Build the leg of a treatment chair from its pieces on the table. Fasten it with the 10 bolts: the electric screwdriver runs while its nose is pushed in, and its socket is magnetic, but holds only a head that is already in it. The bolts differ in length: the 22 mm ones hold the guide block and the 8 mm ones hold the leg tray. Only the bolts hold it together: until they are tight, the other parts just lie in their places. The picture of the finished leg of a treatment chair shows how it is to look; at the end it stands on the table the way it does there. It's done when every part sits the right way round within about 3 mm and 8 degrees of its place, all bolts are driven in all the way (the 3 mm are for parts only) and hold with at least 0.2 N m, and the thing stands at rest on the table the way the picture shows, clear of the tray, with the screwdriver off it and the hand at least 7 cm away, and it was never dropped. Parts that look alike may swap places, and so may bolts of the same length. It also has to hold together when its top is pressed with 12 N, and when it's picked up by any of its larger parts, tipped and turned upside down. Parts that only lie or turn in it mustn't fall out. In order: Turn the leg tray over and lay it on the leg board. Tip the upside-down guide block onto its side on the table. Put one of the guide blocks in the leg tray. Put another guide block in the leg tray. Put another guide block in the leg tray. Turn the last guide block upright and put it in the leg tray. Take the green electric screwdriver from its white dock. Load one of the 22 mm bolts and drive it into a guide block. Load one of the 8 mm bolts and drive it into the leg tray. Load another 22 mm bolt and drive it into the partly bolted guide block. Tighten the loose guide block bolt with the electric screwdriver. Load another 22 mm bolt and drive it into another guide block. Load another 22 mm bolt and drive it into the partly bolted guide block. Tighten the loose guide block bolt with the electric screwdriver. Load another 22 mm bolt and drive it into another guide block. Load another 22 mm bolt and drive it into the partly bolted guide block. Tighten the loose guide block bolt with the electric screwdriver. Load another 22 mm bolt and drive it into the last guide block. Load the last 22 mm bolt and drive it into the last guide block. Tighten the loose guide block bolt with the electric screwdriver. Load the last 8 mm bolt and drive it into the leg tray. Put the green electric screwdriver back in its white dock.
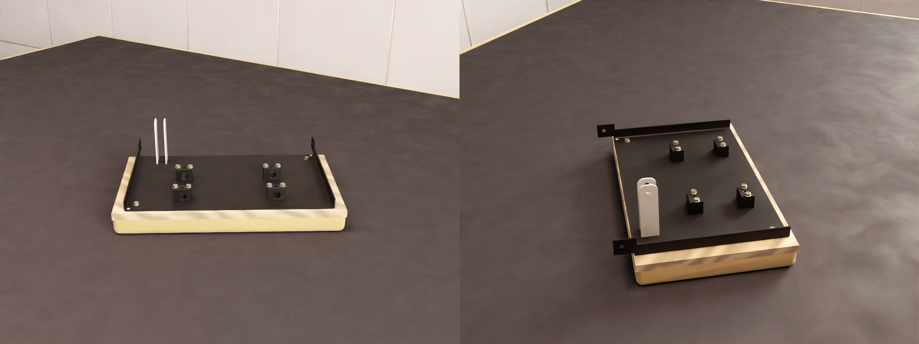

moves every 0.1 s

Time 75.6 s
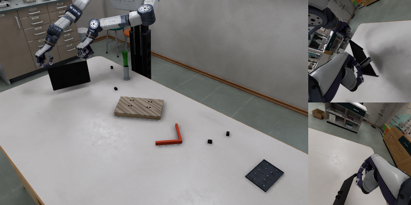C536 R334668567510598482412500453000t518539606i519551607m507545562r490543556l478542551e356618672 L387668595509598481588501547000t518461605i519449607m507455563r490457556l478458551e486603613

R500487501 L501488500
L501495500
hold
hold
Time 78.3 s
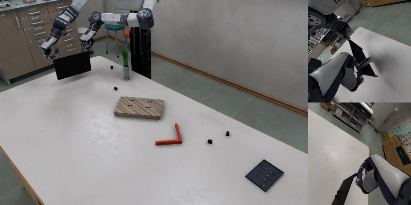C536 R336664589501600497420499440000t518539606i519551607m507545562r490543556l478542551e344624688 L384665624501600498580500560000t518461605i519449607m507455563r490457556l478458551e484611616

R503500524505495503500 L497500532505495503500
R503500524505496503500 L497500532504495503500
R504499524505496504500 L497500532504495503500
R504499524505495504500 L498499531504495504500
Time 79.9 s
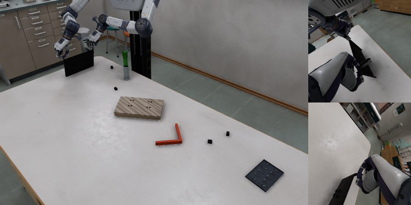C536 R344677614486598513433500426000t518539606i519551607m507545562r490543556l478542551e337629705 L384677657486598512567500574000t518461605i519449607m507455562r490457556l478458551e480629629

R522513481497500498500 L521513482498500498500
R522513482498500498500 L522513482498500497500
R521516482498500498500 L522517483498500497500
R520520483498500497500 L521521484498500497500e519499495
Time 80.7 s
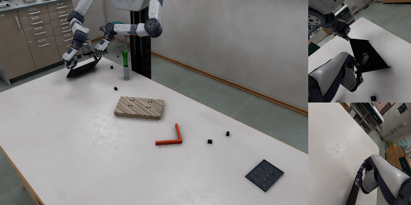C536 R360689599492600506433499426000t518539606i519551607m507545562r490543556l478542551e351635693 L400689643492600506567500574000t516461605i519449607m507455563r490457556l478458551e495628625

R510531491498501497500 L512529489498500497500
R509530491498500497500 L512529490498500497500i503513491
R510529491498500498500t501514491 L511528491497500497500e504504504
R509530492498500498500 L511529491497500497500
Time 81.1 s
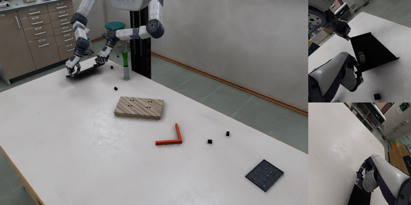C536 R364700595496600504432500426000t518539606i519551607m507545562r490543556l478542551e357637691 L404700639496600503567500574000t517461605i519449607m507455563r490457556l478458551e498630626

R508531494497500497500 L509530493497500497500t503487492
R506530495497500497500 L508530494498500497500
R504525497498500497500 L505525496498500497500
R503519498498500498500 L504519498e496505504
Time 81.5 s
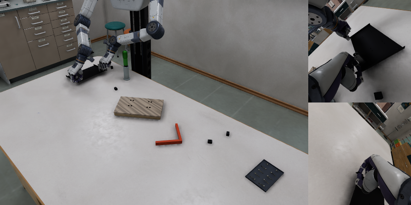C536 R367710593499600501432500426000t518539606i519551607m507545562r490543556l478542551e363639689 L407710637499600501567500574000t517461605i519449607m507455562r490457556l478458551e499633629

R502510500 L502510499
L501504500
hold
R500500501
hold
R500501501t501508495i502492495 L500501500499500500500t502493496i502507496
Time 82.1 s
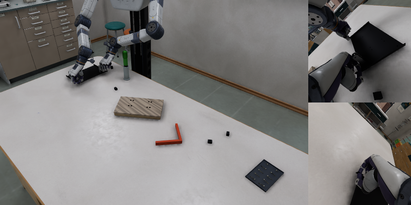C536 R367713592500600500433500426000t518539606i519551607m507545562r490543556l478542551e364640688 L407713636500600500567500574000t517461605i519449607m507455562r490457556l478458551e498633630

Rt500501500i500499500 Lt500499500i500501500
Rt500498500i500502500 Lt500502500i500498500
Rt500496500i500504500 Lt500504500i500496500
Rt500492501i499510499m500500502r500499502l500499501 Lt500507500i499490500m500500502r500501502l500501501
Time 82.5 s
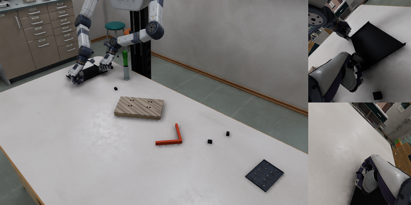C536 R367713593500600500433500426000t518537606i519554608m507545562r490543556l478542551e364640689 L407713636500600499567501574000t517464605i519446607m507455563r490457556l478458551e498633630

Rt500494501i499510500m500499506r500498504l500499504 Lt500507501i498490500m500501506r500503503
Rt500498500i499506500m500500507r500499503l500499503 Lt500502501i498491500r500502506l501502505
Rm500500506r500499506l501499505 Li499496500m500500506r500501504l501501503
Rm500500506r500499505l500500503 Li500501500m500500506r500500503
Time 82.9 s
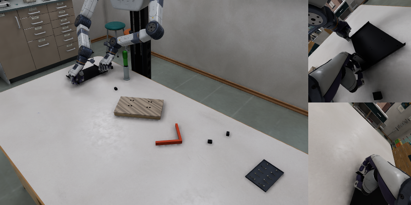C536 R367713593500600500433500426005t518533606i518562608m507544569r490541560l478540555e364640689 L407713636500600499567501574006t517467606i518436608m507456569r490460561l479460555e498633630

Rr500500504l500500503 Lm500500505r500500502l501501503
Rr500500502l500500502 Lr500500502
Rm500500502r500500502l501499503 Lm500500502r500500502
Rl501499502 Lr500500502l500500502
Lr500500502
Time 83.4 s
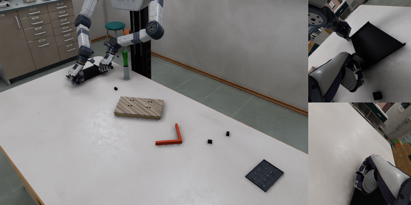C536 R367713593500600500433500426004t518533606i518562608m507544574r490541566l479539559e364640689 L407713636500600499567501574004t517467606i518438608m507456574r490460565l479461558e498633630

Lr500500502
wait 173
R500498500 L500498500
R500493499 L501493500
R500485499 L501485500
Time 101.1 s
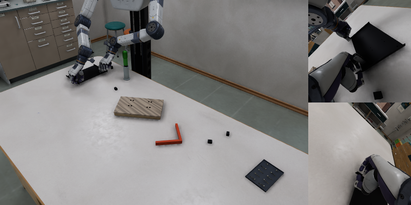C536 R367711592500600500433500426004t518533606i518562608m507544574r490541566l479539559e364640689 L407711636500600499567501574004t517467606i518438608m507456574r490460566l479461559e498633629

R500475499e488495501 L500476500
R499465501 L499466500
R498455502 L498456501e500483485
R493454507 L494456506
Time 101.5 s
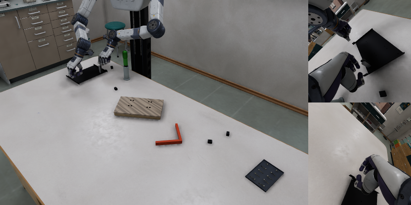C536 R367700593500600500433500426004t518533606i518562608m507544574r490541566l479539559e358638690 L407700636499600499567501574004t517467606i518438608m507456574r490460566l479461559e500629626

R485463515500501500500 L485465515
R478479522t500498500i500501500 L476477525501501499500t501502500i500499500
R476497525e478497523 L469486532e463505509
R480514520 L468495532
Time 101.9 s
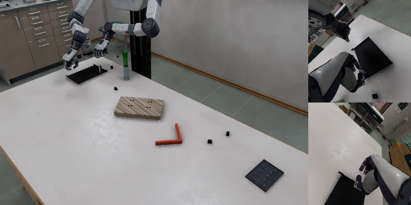C536 R359690601499600499432499427006t518532606i518562608m507544574r490541566l479539559e349636698 L398689646500600500568500573006t518468606i518438608m507456574r490460566l479461559e491628626

R489533511 L472506528t500501500
R497541503 L481520519e477512516
R502537500 L491534510
R501525499 L498540503
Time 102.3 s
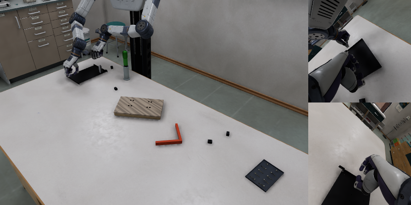C536 R357704603500600500432500427007t518531606i518563608m507544574r490541566l479539559e351639700 L391698653501600500568499573007t518469606i518438608m507456574r490460566l479461559e481632632

R501513500 L501536501
L500524501e500506507
L500512501
hold
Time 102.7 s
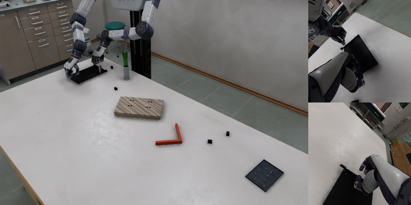C536 R357706603500600500432500427007t518531606i518563608m507544574r490541566l479539559e352640700 L391706653500600500568500573007t518469606i518438608m507456574r490460566l479461559e481636635

hold
hold
hold
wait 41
R500502499 L500502499
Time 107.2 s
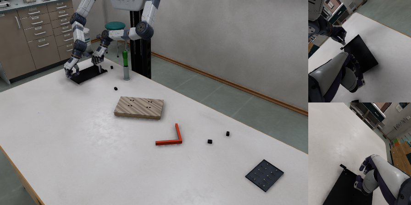C536 R357706603500600500432500427007t518531606i518563608m507544574r490541566l479539559e352640700 L391706653500600500568500573007t518469606i518438608m507456574r490460566l479461559e481636635

R499505499 L500506499
R499510499 L499511498
R500513499 L498514498
R500514499 L498515498
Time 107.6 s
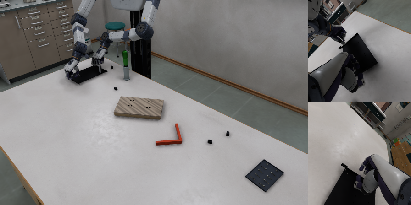C536 R357710602500600500432500427007t518531606i518563608m507544574r490541566l479539559e354640699 L391710652500600500568500573007t518469606i518438608m507456574r490460566l479461559e481637637

R499512499 L499513499
R499510500 L500511500
R500509500 L500509500
R500507500 L500507500
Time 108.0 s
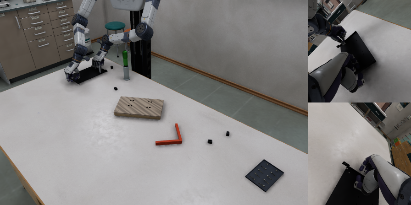C536 R357714602500600500432500427007t518531606i518563608m507544574r490541566l479539559e356641699 L391714652500600500568500573007t518469606i518438608m507456574r490460566l479461559e480638639

R500505500 L500505500
R500503500 L500503500
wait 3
Li500499501
hold
hold
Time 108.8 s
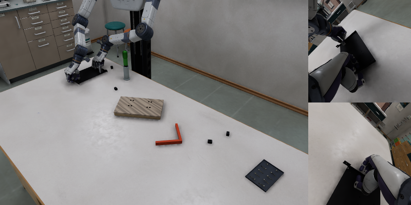C536 R357715602500600500432500427007t518531606i518563608m507544574r490541566l479539559e356641698 L391715652500600500568500573007t518469606i518438607m507456574r490460566l479461559e480639639

R499501500t500505500i500495500 Lt500495500i500504501
hold
Li500504500
Ri501495500 Li501505500
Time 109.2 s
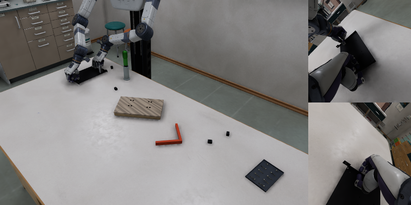C536 R357715602500600500432499427000t518536606i518558608m507544574r490541566l479539559e356641698 L391715652500600500568500573000t518464606i518441608m507456574r490460566l479461559e480639639

Ri501495500 L500501500t500499500i501505500
Rt500501500 Lt500499500
Rt500497500 Lt500504500i500504500
Rt500502499i500497498m500500499l500500499 Lt500502500i499500500
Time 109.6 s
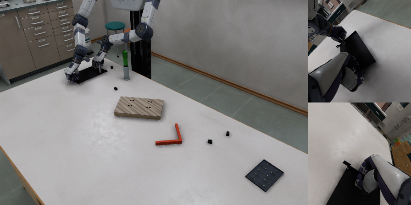C536 R357715602500600500432500427000t518536606i519554608m507544574r490541566l479539559e356641698 L390715652500600500568500573000t518465606i519446607m507456574r490460566l479461559e480639639

Rt501508496i501491495m500500497r500500497l500500498 Lt500497498i500503498m500500499r500500499
R500501500t502514493i503487492l501500497 L501500500t501490495i502507495m500500497r500500497l500499498
Rt502513493i503488492m500500497r500500497 Lt502485492i503512493l500500497
R501500500t502513493i503487492m500500497r500500497l501501497 L500500501i502512493m500500497r500500497l501500497
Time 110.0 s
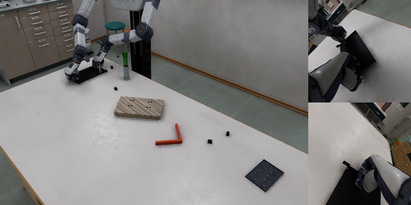C536 R357715602500600500432499427000t518539605i519552607m507544571r490540563l479539557e356641698 L391715652500600500568500573000t518460604i520448606m507456572r490460563l479461557e480639639

R501501500i503487491m500500497 L500501501t501488494m500500497r500500497l501500498
Rm500500497r500500497l500500498 Li503513492m500500497l501499498
Rt502514492m500500497r500500497l500500498 Lm500500497r500500497l500500498
Rm500500497l500500498 Lt502488493m500500497l500500498
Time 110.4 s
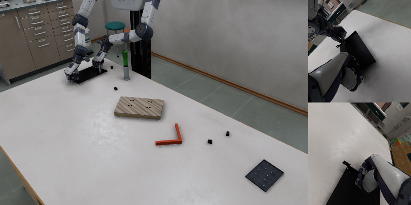C536 R357715602500600499432499427000t518539605i519552607m507544567r490541559l479540554e356641698 L391715652500600500568500573000t517460605i519448607m507456568r490460560l479461554e480639639

Rm500500497r500501497l500500498 Lm500500497r500499497l500500498
Rm500500497l500501498 Lm500500497l500499498
Rm500500497 Lm500500497r500499497
Rm500501498r499501499 Ll500499499
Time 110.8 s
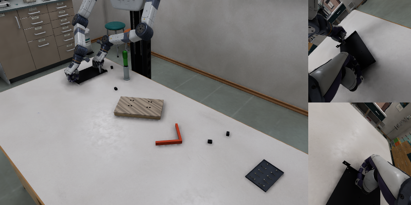C536 R357715602500600499432499427000t518539605i519552607m507544564r490541557l479541552e356641698 L391715652500600500568500573000t518460605i519448607m507456564r490459557l479460552e480639639

Rl499501499 Lm500499498r500499498l500499499
Rr500502499
Lr499499499l500499499
Lr499499499
hold
R501499500t502513492 L500499500
R501496500 L501496500
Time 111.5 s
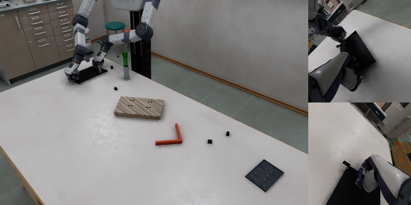C536 R357715602500600500432500427000t518539605i519552607m507545563r490543556l478542551e356641698 L391715652500600500568500573000t518460605i519448607m507455563r490457556l478458551e480639639

R500490500 L500491500i503513491
R499482500 L500484500
R500475500 L499476500
R500469500 L500468500i503513490e501490488
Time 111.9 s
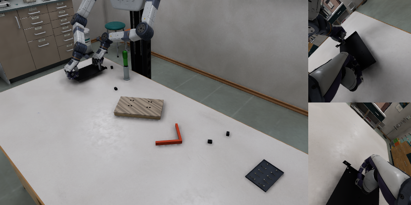C536 R357708602500600499432499427000t518539605i519552608m507545563r490543556l478542551e354641700 L391708652500600500568500573000t518461605i519448607m507455563r490457556l478458551e481638637

R500463500 L499462500
R500460500 L499460500
R501459500 L499459500e499487488
R501458500 L500459500
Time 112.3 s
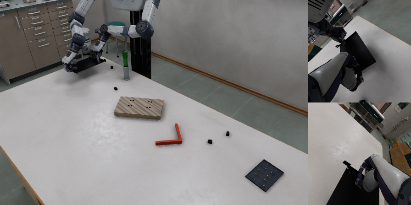C536 R357695602500600499432499427000t518539605i519552608m507545563r490543556l478542551e349638701 L390695652500600500568500573000t518461605i519448607m507455563r490457556l478458551e481633633

R501458500e488488496 L501459500
R500459500 L501459500
R500460500 L501459500e495485488
R500458499 L500458500
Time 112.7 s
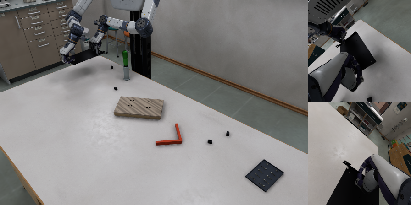C536 R357678602500600499432499427000t518539605i519551608m507545563r490543556l478542551e345634700 L391677652500600500568500573000t518461605i519448607m507455563r490457556l478458551e480628628

R500458500 L500459501
R500457500 L500459501e493485491
R500458500i503487490 L501459501
R500459500e493485490 L501459500
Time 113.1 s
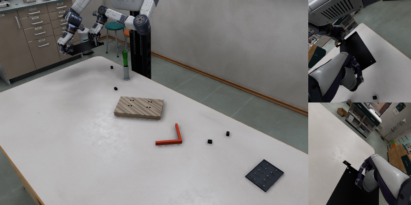C536 R357661602500600499432499427000t518539605i519551607m507545563r490543556l478542551e342630697 L391661652500600500568500573000t518460605i519448607m507455563r490457556l478458551e478622625

R500465500 L500465500
R500472500 L499472500
R500483500 L500483500
hold
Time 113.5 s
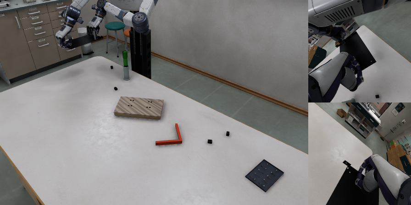C536 R357652602500600499432499427000t518539605i519551607m507545563r490543556l478542551e341626694 L391652652500600500568500573000t518461605i519448607m507455563r490457556l478458551e475618623

L500497500
hold
hold
hold
hold
Li503513490
hold
hold
hold
Lt502488493
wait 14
R500495500 L501495500e500494498
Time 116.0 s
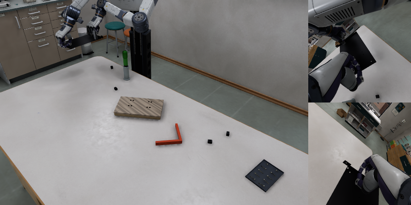C536 R357652602500600500432500427000t518539605i519551607m507545563r490543556l478542551e341626694 L391652652500600500568500573000t518461605i519448607m507455563r490457556l478458551e475618623

R500488500e499489499 L501489500e500488498
R500482500e499482499 L500483500e500482499
R501482501e500482500 L500483501e500483500
R501488501 L500488501
